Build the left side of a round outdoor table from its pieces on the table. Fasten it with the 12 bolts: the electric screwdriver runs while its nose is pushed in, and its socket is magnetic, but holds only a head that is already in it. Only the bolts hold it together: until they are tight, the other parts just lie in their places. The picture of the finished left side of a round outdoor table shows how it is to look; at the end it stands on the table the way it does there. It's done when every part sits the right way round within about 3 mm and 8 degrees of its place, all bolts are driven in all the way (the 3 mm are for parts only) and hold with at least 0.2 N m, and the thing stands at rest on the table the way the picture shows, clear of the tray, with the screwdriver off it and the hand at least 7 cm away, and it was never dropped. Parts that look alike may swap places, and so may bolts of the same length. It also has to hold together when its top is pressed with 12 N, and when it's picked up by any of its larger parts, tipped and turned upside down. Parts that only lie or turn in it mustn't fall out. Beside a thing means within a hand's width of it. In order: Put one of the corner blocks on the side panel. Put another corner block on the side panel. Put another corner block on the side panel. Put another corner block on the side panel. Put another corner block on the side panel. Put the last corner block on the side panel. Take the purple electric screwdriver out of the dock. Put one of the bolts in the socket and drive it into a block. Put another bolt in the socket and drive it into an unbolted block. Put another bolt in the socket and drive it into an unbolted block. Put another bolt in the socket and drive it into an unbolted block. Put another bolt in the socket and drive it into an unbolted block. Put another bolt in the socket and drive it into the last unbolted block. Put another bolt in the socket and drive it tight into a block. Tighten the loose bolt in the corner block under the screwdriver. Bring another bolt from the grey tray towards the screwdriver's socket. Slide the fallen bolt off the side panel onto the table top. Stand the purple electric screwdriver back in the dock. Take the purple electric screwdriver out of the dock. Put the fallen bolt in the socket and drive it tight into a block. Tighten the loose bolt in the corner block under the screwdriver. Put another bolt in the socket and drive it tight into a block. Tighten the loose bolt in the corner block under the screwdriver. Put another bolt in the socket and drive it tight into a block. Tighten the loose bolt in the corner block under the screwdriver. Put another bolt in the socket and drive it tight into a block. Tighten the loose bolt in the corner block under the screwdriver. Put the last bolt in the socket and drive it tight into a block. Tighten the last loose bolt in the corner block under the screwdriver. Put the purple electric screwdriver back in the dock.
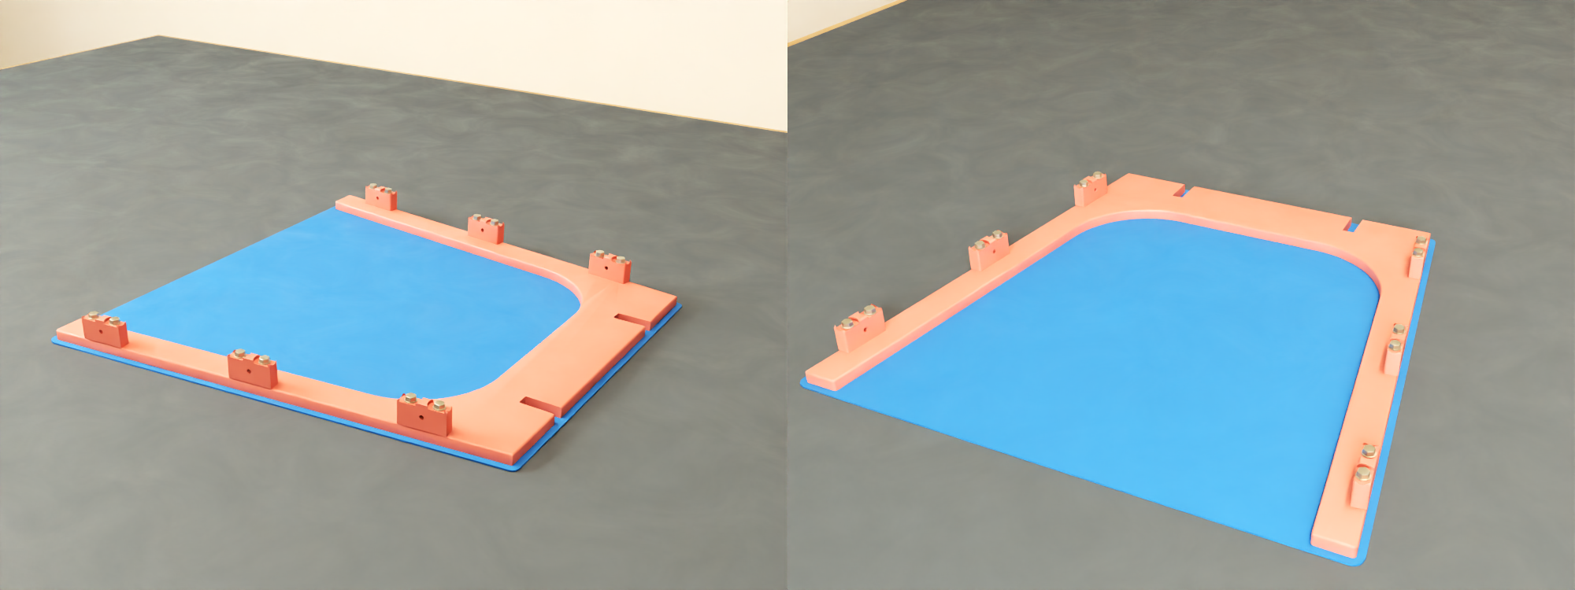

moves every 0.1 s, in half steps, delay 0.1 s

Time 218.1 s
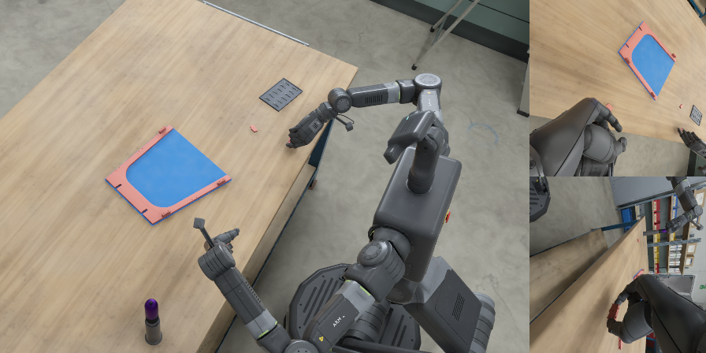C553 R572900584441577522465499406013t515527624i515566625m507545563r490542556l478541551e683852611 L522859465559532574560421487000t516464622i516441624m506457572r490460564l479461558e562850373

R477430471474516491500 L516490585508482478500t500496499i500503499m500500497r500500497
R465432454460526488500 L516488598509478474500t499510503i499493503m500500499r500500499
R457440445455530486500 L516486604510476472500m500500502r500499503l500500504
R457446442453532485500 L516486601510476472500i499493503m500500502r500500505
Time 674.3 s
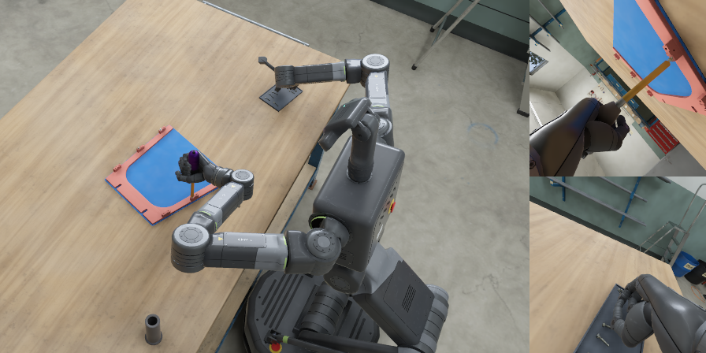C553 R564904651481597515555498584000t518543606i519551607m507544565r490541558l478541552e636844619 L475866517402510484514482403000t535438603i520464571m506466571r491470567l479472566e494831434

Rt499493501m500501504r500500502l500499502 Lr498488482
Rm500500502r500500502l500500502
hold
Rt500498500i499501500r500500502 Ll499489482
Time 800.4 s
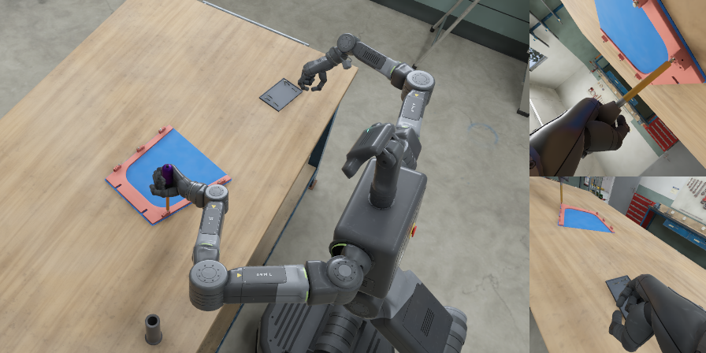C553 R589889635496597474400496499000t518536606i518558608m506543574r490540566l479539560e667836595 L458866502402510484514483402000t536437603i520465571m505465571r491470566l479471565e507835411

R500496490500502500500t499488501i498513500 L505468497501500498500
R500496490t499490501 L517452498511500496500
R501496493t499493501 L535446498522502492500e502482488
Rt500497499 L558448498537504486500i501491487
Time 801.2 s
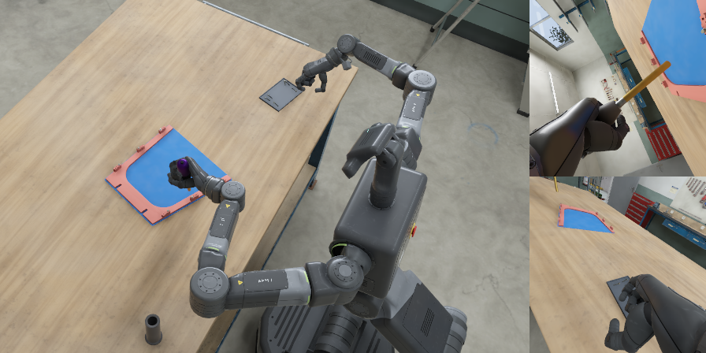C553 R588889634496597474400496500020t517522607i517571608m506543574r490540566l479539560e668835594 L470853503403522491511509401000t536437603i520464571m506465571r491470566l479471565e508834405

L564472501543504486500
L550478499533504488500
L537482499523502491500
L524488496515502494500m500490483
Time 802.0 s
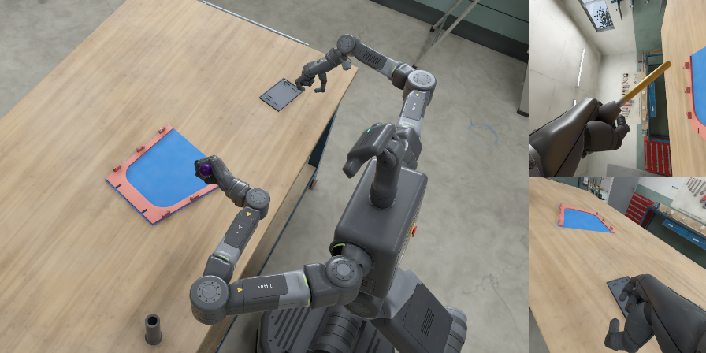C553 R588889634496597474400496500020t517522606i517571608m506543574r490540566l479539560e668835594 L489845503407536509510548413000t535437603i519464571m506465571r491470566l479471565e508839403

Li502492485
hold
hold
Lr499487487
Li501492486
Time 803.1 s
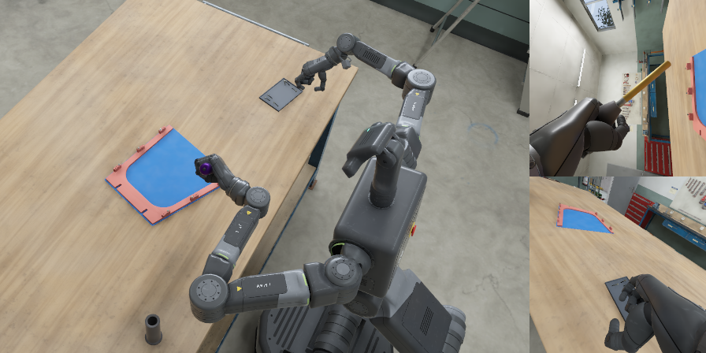C553 R588888635496597475400496500020t517522606i517571608m506543574r490540566l479539560e667835596 L489845504407535509510549413000t536437603i520464571m506465571r491470566l479471565e507839405

B538475500
Ll499490483 B535477500
B524484500
hold
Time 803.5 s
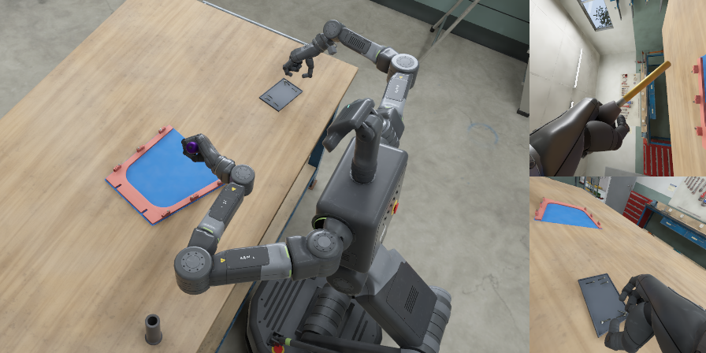C553 R577891654496596474400496500020t517522606i517571608m506543574r490540566l479539560e658835612 L478846524407536509510548413000t536437603i520464571m506465571r491470566l479471565e498839421

hold
hold
hold
hold
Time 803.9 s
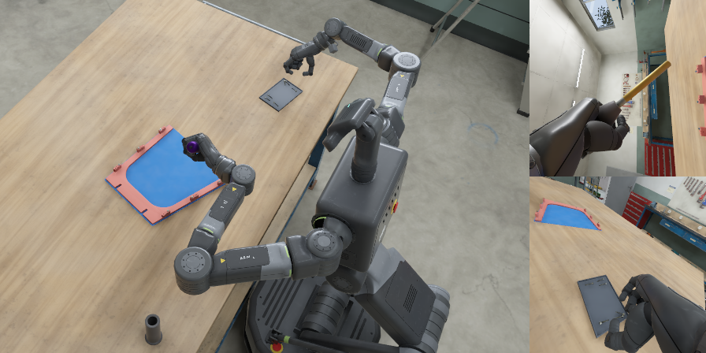C553 R578888653496597475400496500020t517522606i517571608m506543574r490540566l479539560e658834614 L479844522407535509510549413000t536437603i520464571m506465571r491470566l479471565e497839423

hold
hold
hold
hold
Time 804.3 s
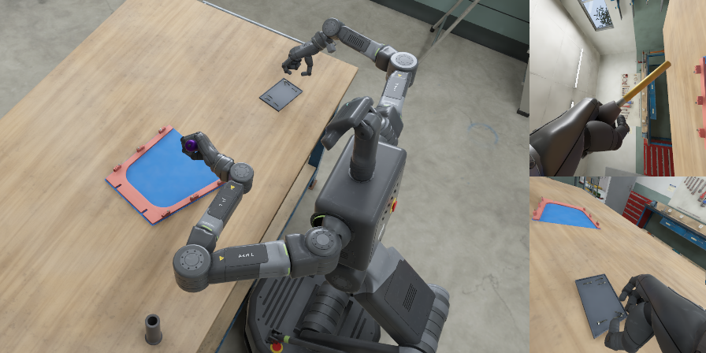C553 R577889654496597474400496500020t517522606i517571608m506543574r490540566l479539560e657835614 L478845524407536509510548413000t536437603i520464571m506465571r491470566l479471565e497839424

hold
hold
Ll500489483
hold
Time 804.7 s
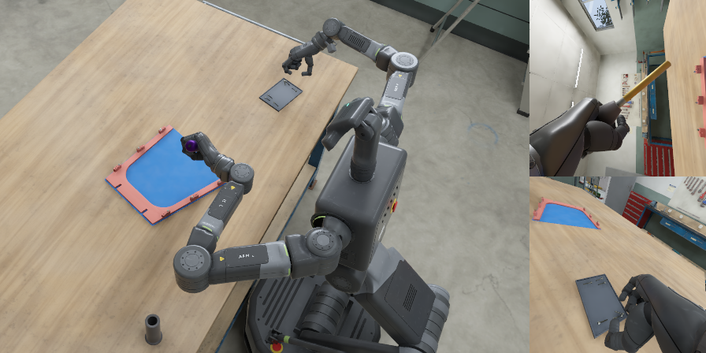C553 R577889654496597474400496500020t517522606i517571608m506543574r490540566l479539560e657835614 L478845524407536509510548413000t536437603i520464571m506465571r491470566l479471565e497839424

hold
Lr499487486
Lm500490483
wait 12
Li501491487
Lr498487486
hold
hold
hold
hold
hold
hold
hold
Ll499490484
hold
hold
hold
hold
hold
hold
hold
Ll500490483
hold
hold
Lr499487487
hold
R501502496
R499512494500502500500
R499522494
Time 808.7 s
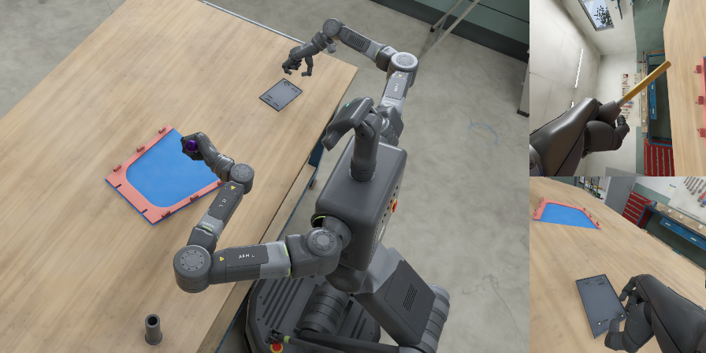C553 R577890654496597474400496500020t517522606i517571608m506543574r490540566l479539560e657835614 L478845523407536509510548413000t536437603i520464571m505465571r491470566l479471565e497839424

R501528493500502500500
R499530492500504500500
R501532493
R504532493
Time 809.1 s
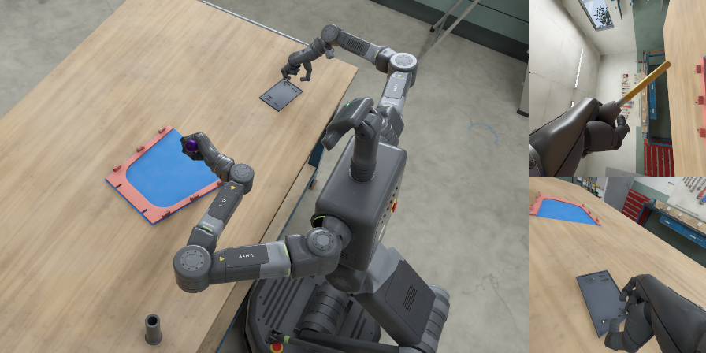C553 R577896653496596474400496502020t517522606i517571608m506543574r490540566l479539560e657836614 L478845523407536509510548413000t536437603i520464571m505465571r491470566l479471565e497839424

R504532493502502501500
R501526493502504501500
R501518496 Lr498487486
R501510496
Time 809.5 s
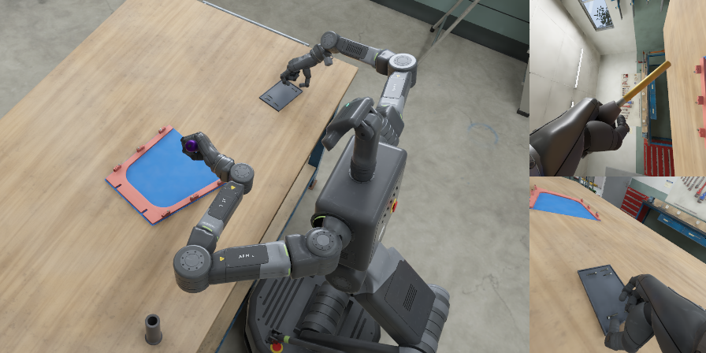C553 R577902652495597474400496504020t517522606i517571608m506543574r490540566l479539560e657836614 L478845523407536509510548413000t536437603i520464571m505465571r491470566l479471565e497839424

R500504497
R500502497
R501504498
R501508498
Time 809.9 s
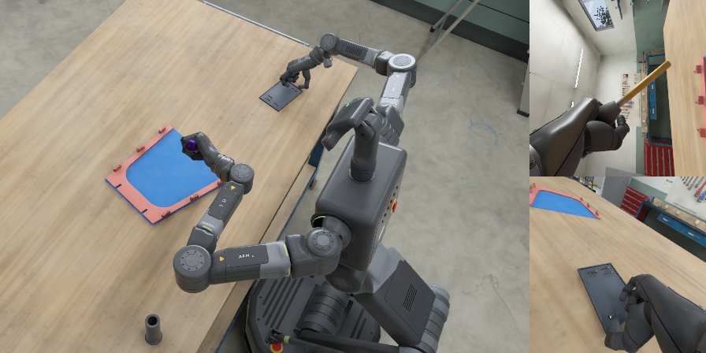C553 R577904652495597475400496504020t517522606i517571608m506543574r490540566l479539560e657837614 L478845523407536509510548413000t536437603i520464571m505465571r491470566l479471565e497839424

R501510498
R501510498
R503508497
R503508497
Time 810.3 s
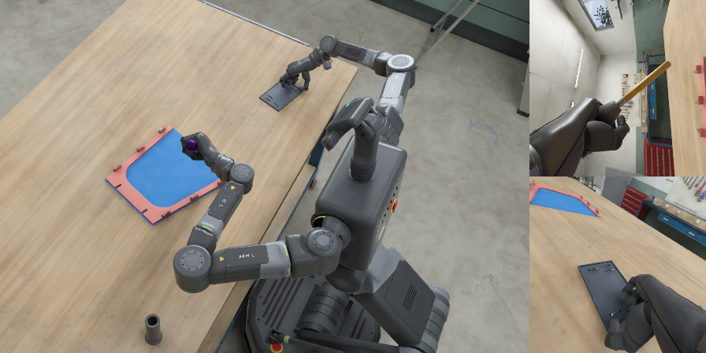C553 R577907652495597475400496504020t517522606i517571608m506543574r490540566l479539560e656838614 L478845523407536509510548413000t536437603i520464571m505465571r491470566l479471565e497839424

R503512497
R501516496
R501520496t499499502
R501520496t499499502i500499499
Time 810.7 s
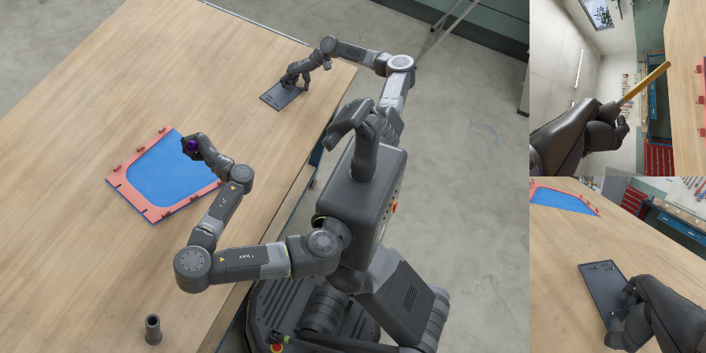C553 R577907652495597475400496505019t518523604i517571608m506543574r490540566l479539560e656838614 L478845523407536509510549413000t536437603i520464571m505465571r491470566l479471565e497839424

Rt499501502i501496499m500500499r500500499l500500499
Rt499503501i501494498m500500497r500500497l500500497 Li502492486
Rt499504501i501494498l501500497
Rt499505502i501495499m500500497r500500497 Lm501490484
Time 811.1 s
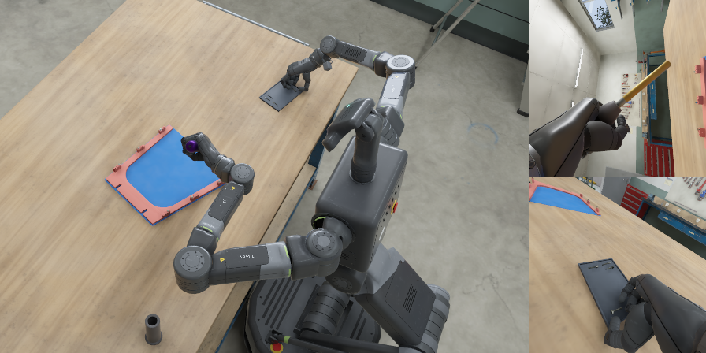C553 R578907652495597475400496505015t518525603i518567607m506543572r490540564l479539558e656838614 L479845523407536509510549413000t536437603i520464571m505465571r491470566l479471565e497839424

R497518495t499505502m500500497r500500497l501501498
Rt499504502i500498500m500500497l500500498
Rt499505502i500497500m500500497r500500497l500500498 Lr499487486
Ri500498500m500500497r500500497l500500498
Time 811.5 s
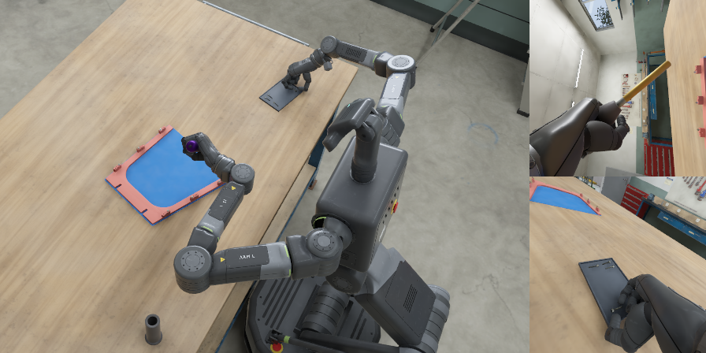C553 R578907652495597475400496505009t519529603i518563606m506543568r490540561l479540555e656838614 L479845523407536509510549413000t536437603i520464571m506465571r491470566l479471565e497839424

Rt499504502i501497500m500500497l500501498
Rt499504501i501497499m500500497r500501497l500501498
Rt498504501i500496499m500500497l500501498
Ri500498500m500501498r500501498l500501498
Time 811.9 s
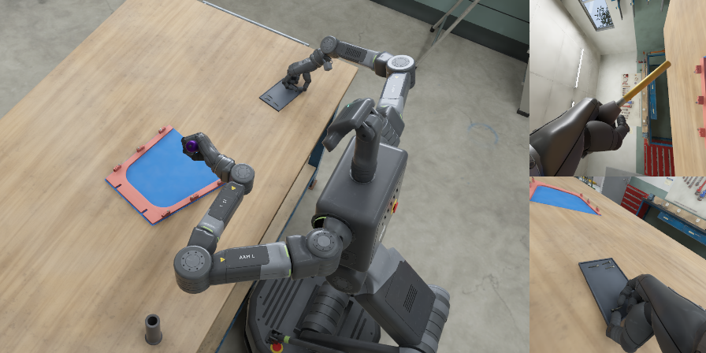C553 R578908652495597475400496505004t520533603i519559605m507544565r490541558l479541553e656838614 L479845523407536509510549413000t536437603i520464571m506465571r491470566l479471565e497839424

Rt498504501i500497500r500501499 Li501492487m500491483
Rt498504501i500497500m500501499r500501499l500501499
Rr500501499
Rt498504501i500497500r499501499
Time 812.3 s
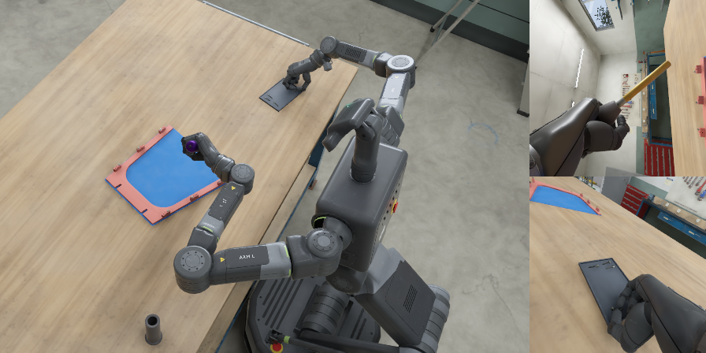C553 R578908652495597475400496505000t520536603i519556605m506545563r490542557l478542551e656838614 L479845523407536509510549413000t536437603i520464571m506465571r491470566l479471565e497839424

Rr499501499
Rt498504501i500498500
Rt498504500i500497499r500501500
Ri500498500
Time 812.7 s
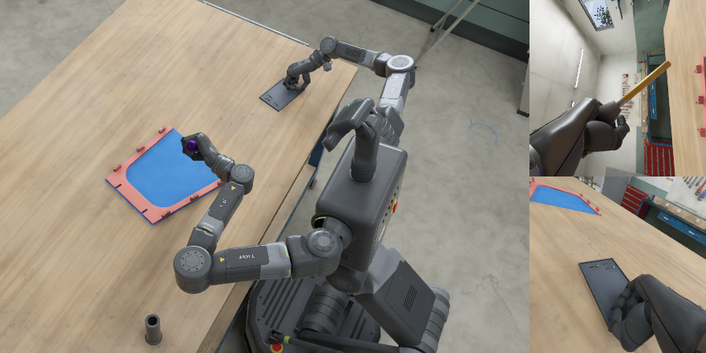C553 R577908652495597475400496505000t520538603i519553605m507545563r490543556l478542551e656838614 L479845523407536509510549413000t536437603i520464571m506465571r491470566l479471565e497839424

Rt498499503i499504503m500499512r500498510l501497509
Rt497498503i499505503
R500500500500500500500t497498504i499505503
R500500500t496498504m500500502r500500502l500500502
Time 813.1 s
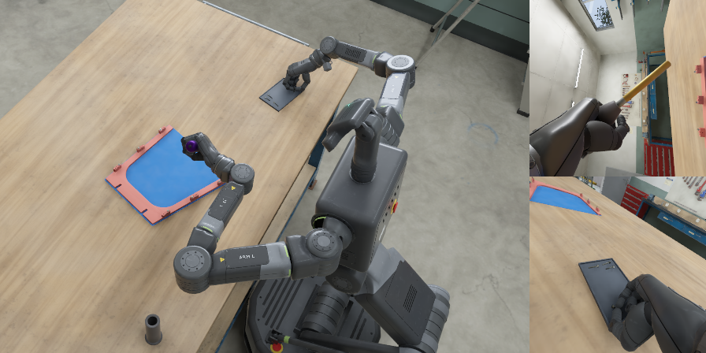C553 R577908652495597475400496505000t520538605i519556607m507543573r490540565l479539559e656838614 L479845523407536509510549413000t536437603i520464571m506465571r491470566l479471565e497839424

Rt496498503m500500501r500500501
hold
Rt496498502
Ri500499499 Lr498487486
Rt496496501i500501499
R501512498t496494501
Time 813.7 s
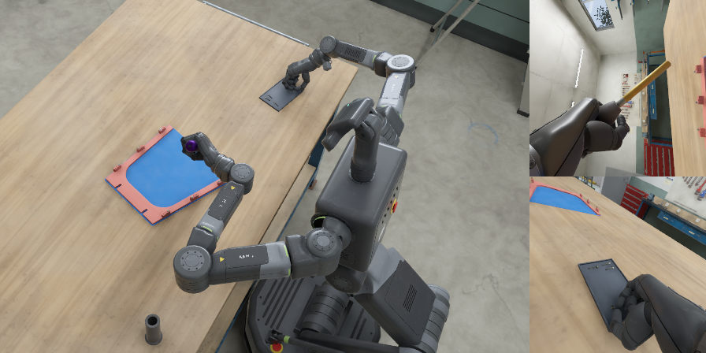C553 R577907652495597475400496505000t518538607i518558608m507543575r490540566l479539559e656838614 L478845523407536509510549413000t536437603i520464571m506465571r491470566l479471565e497839424

R500520497
R500520497t497494502i500501500 Lm500491483
Rt498497502i500499500
R503520497t500500501i501497499m500500499r500500499
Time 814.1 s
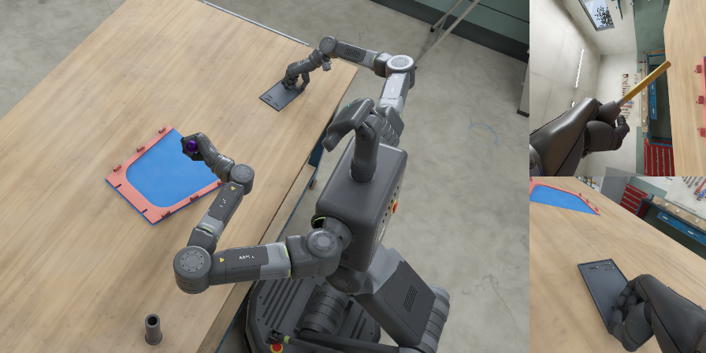C553 R577908652495597476400497505000t518536605i518559608m507543575r490541566l479539559e656838614 L478845523407536509510549413000t536437603i520464571m505465571r491470566l479471565e497839424

Rt500504499i501494497m500500497r500500497l500500498
Rt501508497i502491495
Rt501512495i502488493m500500497r500500497l501500497
Rt501515493i502487492m500500497r500500497
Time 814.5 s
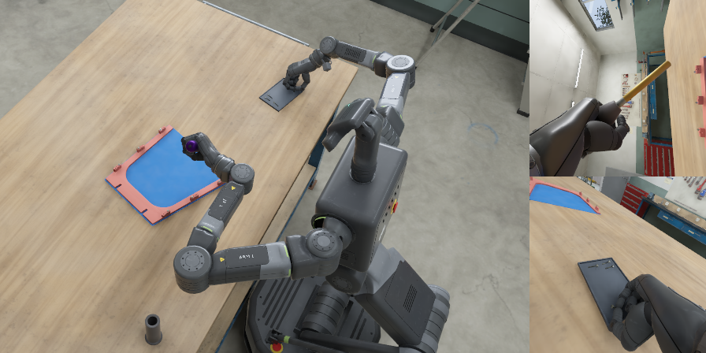C553 R577908652496597476400497505000t519539603i520553605m507543572r490540563l479539558e656838614 L479845523407536509510549413000t536437603i520464571m505465571r491470566l479471565e497839424

Rt501514493m500500497l501501498
Rt501515492i502487492m500500497r500500497l500500498
Rt501516491i502486491m500500497l500500498 Li501491486
Rm500500497r500501497l500500498
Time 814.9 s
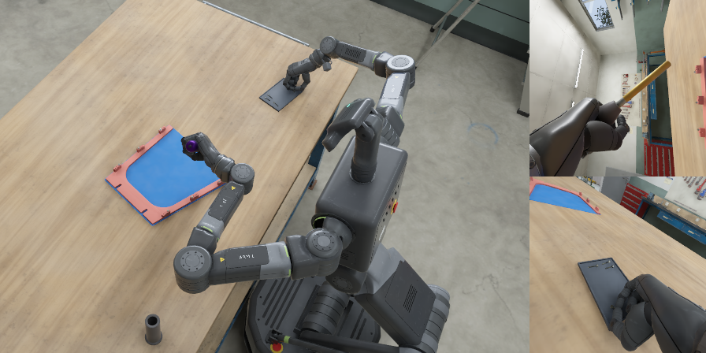C553 R577908652496597476400497505000t519540604i520553606m507543569r490541561l479540555e656838614 L479845523407536509510549413000t536437603i520464571m505465571r491470566l479471565e497839424

Rm500500497r500501497l500501498
Rm500500497l500501498
Rr500501498l500501498
Rm500501498
Rr500501499l500501499 Lr499487487l500490482
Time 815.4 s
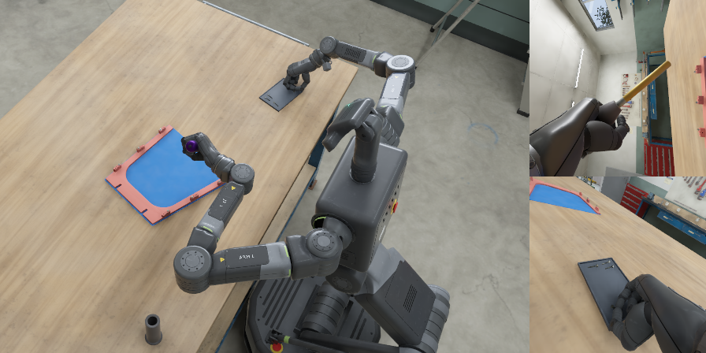C553 R577908652496597476400497505000t519540604i520552606m507544564r490542557l478541552e656838614 L479845523407536509510549413000t536437603i520464571m505465571r491470566l479471565e497839424

Rr500501499
Rm500501499
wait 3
R498508496
R499500494
R498490496
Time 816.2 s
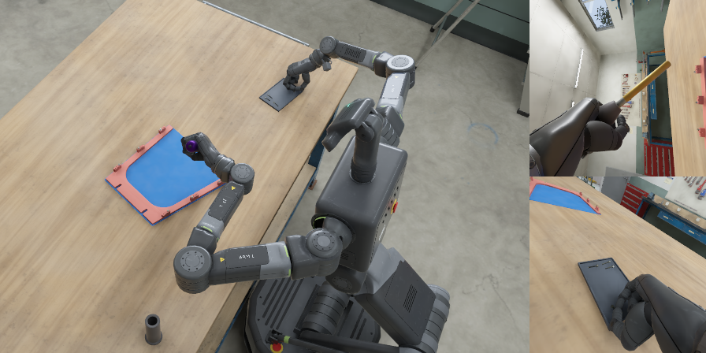C553 R577908652496597475400497505000t519540605i520552606m507545562r490543556l478542551e656838614 L478845523407536509510549413000t536437603i520464571m505465571r491470566l479471565e497839424

R498482496 Ll500489483
R498478496
R501480496
R500486497 Lr498487486
